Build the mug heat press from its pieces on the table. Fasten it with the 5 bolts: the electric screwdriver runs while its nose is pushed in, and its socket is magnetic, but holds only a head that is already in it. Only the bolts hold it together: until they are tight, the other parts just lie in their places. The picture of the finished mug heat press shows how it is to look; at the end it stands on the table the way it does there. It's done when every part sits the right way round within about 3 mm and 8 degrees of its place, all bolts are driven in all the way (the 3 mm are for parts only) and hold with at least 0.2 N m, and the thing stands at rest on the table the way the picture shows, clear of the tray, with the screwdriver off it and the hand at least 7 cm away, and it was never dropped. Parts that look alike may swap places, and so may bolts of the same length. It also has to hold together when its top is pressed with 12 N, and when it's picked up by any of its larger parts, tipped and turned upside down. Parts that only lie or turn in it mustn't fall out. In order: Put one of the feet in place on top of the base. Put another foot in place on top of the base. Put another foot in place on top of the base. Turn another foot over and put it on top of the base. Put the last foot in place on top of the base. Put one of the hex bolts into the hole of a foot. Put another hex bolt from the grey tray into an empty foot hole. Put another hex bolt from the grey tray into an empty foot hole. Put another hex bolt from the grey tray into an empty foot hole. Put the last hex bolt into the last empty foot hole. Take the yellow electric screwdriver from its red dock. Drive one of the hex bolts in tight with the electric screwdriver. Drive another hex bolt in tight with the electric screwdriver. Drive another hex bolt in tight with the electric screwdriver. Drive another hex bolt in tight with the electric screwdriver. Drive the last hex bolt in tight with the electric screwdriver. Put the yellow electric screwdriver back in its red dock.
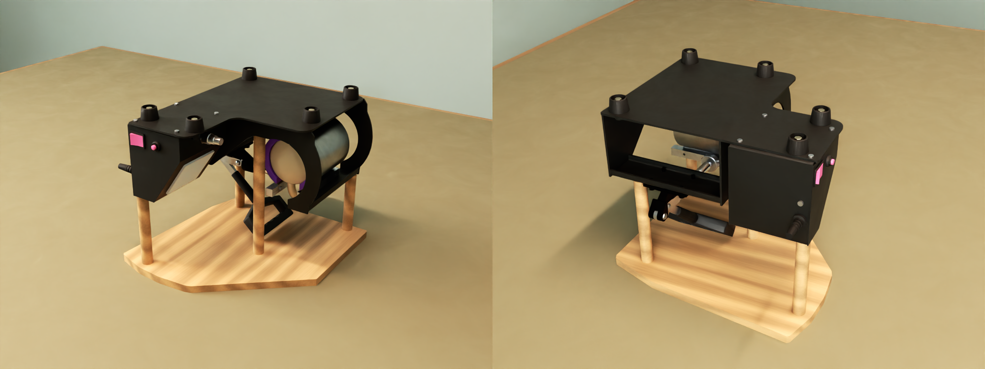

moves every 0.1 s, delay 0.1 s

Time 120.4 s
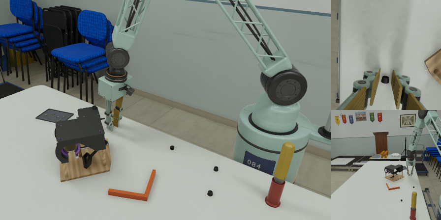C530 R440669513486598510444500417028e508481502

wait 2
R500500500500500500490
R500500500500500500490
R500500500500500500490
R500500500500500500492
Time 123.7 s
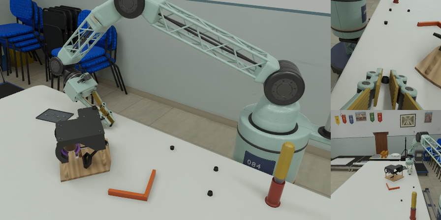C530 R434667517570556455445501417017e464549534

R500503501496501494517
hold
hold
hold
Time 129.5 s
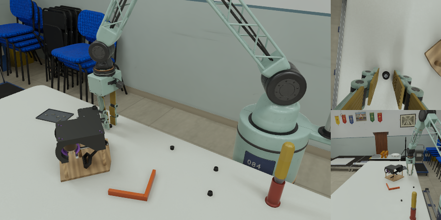C530 R436669517500600501444501417034e502487509

R500500500500500500476
hold
R500500500
hold
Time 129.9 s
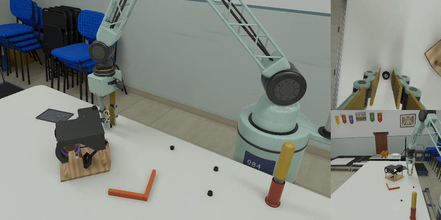C530 R436669517500600501444501417016e502487509

hold
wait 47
R500499500
R499490500
R497479501
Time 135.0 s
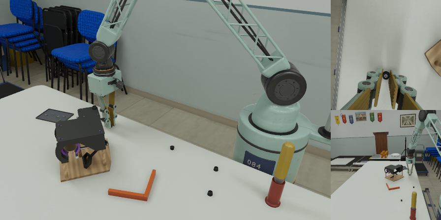C530 R436667517500600501444501417015e503486508

R491467505502498500500
R484461510503497500500
R477458515506495500500
R472458518508493500500
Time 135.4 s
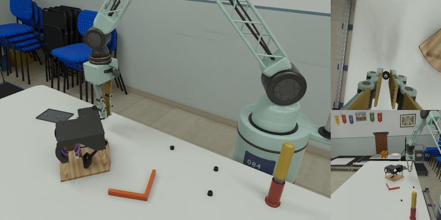C530 R430652520499600504447503415015e510480507

R469460519511491499500
R467462519514489500500
R467462519516488501490
R467462520517487501500
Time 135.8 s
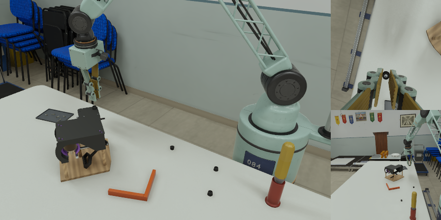C530 R416635528498598520461518410015e511479504

R466462521517487501500
R465462521517487501500
R466461522517487502500
R466462521517486502500
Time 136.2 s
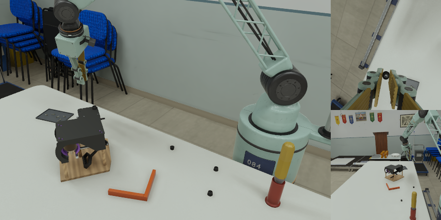C530 R402619537492592539478536409015e510479500

R466462520518486502500
R466462520518487502500
R466462521517487502500
R465462521517486502500
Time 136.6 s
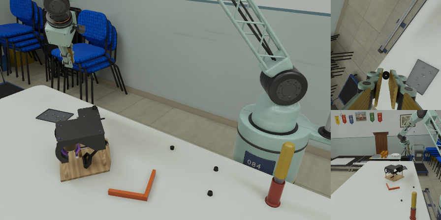C530 R388602546482582555494555417015e509480497

R465462521517486502500
R467462520517486502500
R467461520517486502500
R466461519517486503500
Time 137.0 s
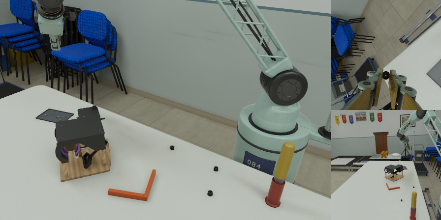C530 R374586554470569566509571430015e508481497

R466462519517486503500
R467463519517486502500
R466462519516486502500
R466461519515487502500
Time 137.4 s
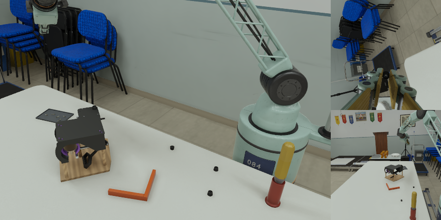C530 R360570562456553572520584450015e507481498

R466461520513489502500
R466461520511490503500
R469464519508493503500
R473469517505495502500
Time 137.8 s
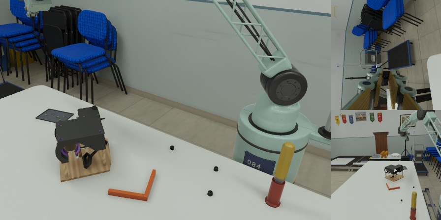C530 R346554570447543573525590464015e504484501

R478477512504497502500
R485484509503498502500
R492492505
hold
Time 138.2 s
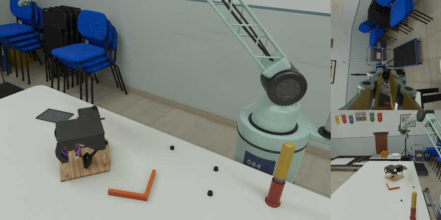C530 R339547574444541572525591467015e501487503

hold
hold
hold
hold
hold
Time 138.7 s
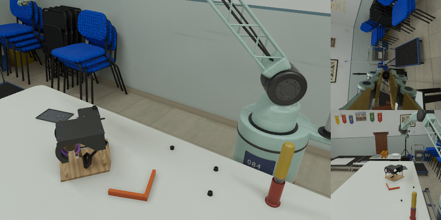C530 R339547574444540572524592468015e501486503

hold
hold
hold
hold
hold
R500499500
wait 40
R503503495
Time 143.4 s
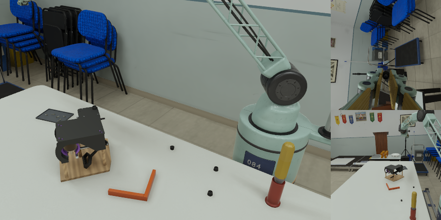C530 R339547574444540572524592468015e501486503

R507507487
R512513476499500499500
R517518467498500498500
R520522460496501496500
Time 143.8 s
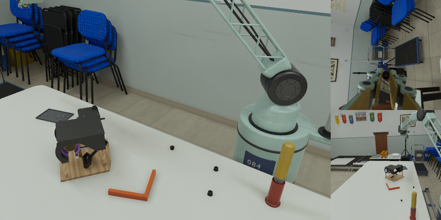C530 R343551567443540572524592468015e505483499

R522524457493501494500
R522525456490502492500
R523523457488502491500
R522525456486501490500
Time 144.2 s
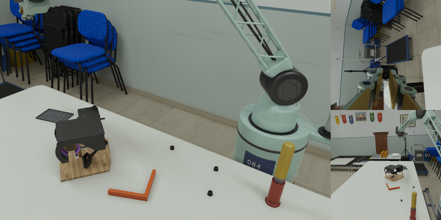C530 R352560549446550568530587460015e510479492

R522525456486501490500
R522524455486501489500
R522523456486501489500
R522524456486501489500
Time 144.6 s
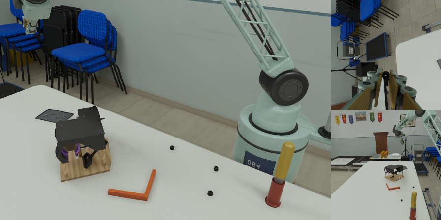C530 R362571530455567559539574446015e513477488

R522524455486501490500
R522524455486501490500
R523524456485501489500
R523525455485500489500
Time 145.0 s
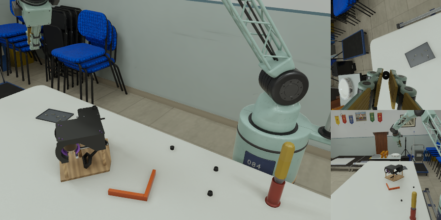C530 R372581512464581547547559434015e514476484

R522525455486500489500
R522525455486501490500
R522524455485501490500
R522524455485501490500
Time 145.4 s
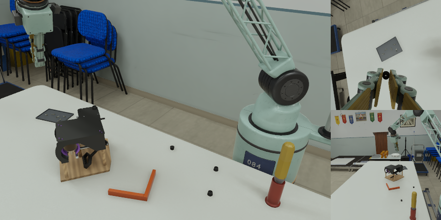C530 R382591493476592532552540425015e513477481

R521524454485500490500
R521524455486500490500
R522524456486500490500
R522525456487500491500
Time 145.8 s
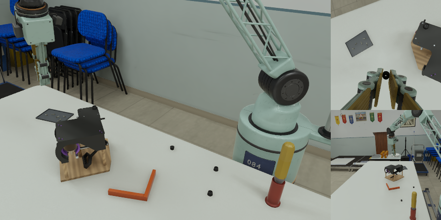C530 R392601475488598516556520419015e511479479

R522526457488500492500
R520527460491501494500
R517526465494500496500
R512524474496500497500
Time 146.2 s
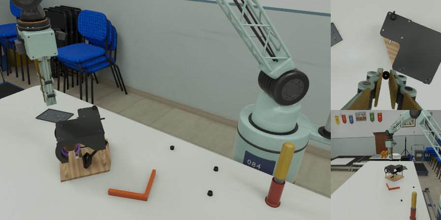C530 R401612458498600504556504417015e509481475

R506520485
R501513494
R501505499498500500500
hold
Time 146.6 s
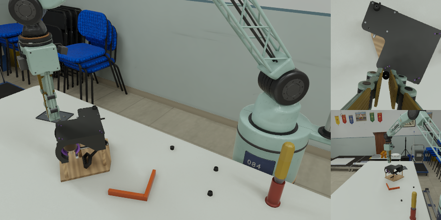C530 R404620452500600501556501417015e507483473

R500500500
hold
hold
hold
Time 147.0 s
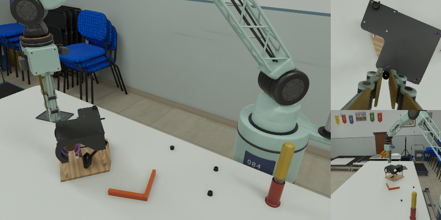C530 R404620452500600500556501417015e507483473

hold
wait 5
R502503501
R506507503
R507511504501500501500
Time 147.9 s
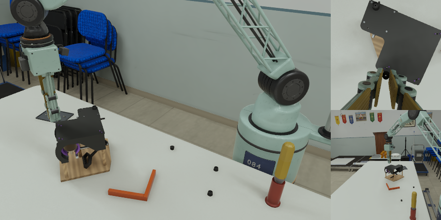C530 R405621453500600501556501417015e508483474

R506513503
R503511501
R501507501
R500503500
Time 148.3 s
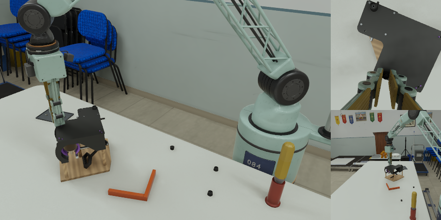C530 R406626453499600501556502417015e508483473

R500503500
R500503500500495500500
R500503500500489500500
R500503499500494500500
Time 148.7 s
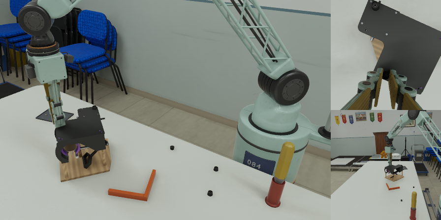C530 R406626453499600501562502422015e507483473

R500503499500506500500
R500503499500514500500
R501502500499516500500
R501502500499507500500
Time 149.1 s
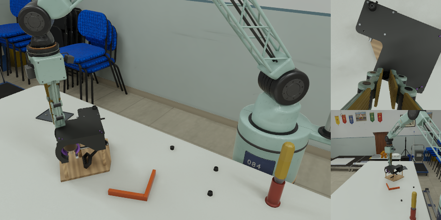C530 R406627453499600501550502414015e507483473

R501502500500495500500
R500502500501487499500
R500502501500484499500
R500502501500493499500
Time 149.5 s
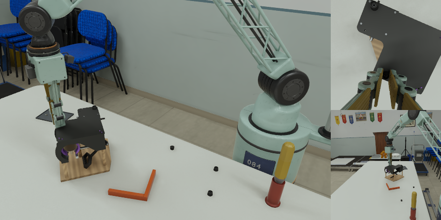C530 R406627453499600501562502421015e507483473

R500502501500506500500
R500502500501514500500
R500502500500515500500
R500502500500507500500
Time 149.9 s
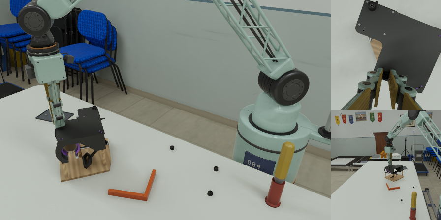C530 R406627453499600501551502414015e507483473

R500502500500495500500
R501502500500491500500
hold
hold
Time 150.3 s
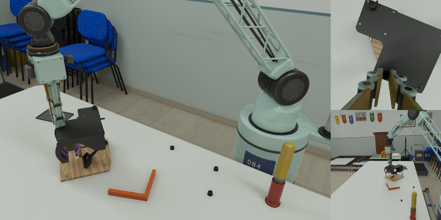C530 R406627453498600501556501417015e507483473

hold
hold
hold
R501502500500500500514
R501502500500500500512
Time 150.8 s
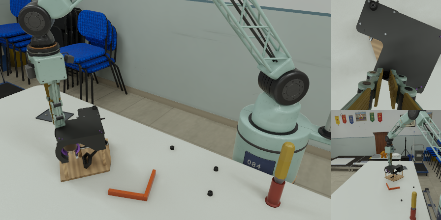C530 R406627453498600501556502417015e507483473

hold
R500500500
hold
hold
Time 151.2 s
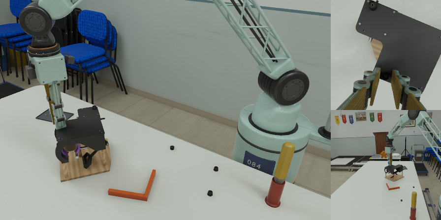C530 R407627453499600501556502417027e507483473

R500499500
R500492500
R499485500500500500505
R499481500
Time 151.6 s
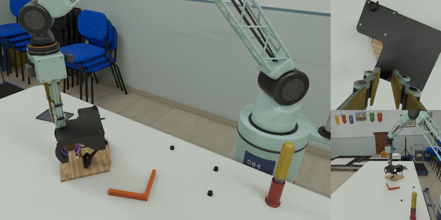C530 R406624453498600501556502417027e509482474

R500483501
R501489501500500499496
R500496500
hold
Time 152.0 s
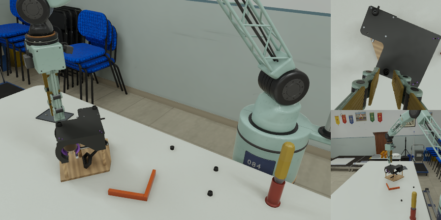C530 R406619454499600501556501417029e510480474

hold
hold
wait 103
R500496500
R500492500
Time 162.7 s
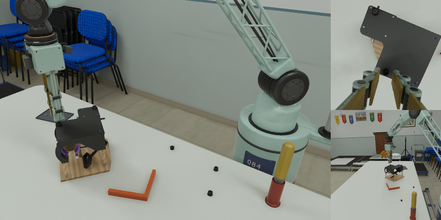C530 R406619454499600501556501417029e510481474

R500489500
R500489500
R500492500
hold
